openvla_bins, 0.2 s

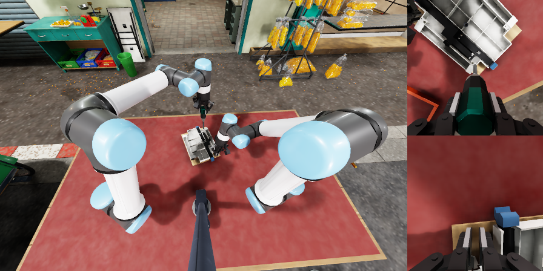R 90 116 909, -18 73 66, -90 14 -41, 9. L -2 -160 848, 0 58 81, -90 -36 25, 33. Camera 852, 0 -56 -83

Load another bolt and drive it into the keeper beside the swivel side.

128 128 128 128 128 128 29 128 129 129 128 128 128 1
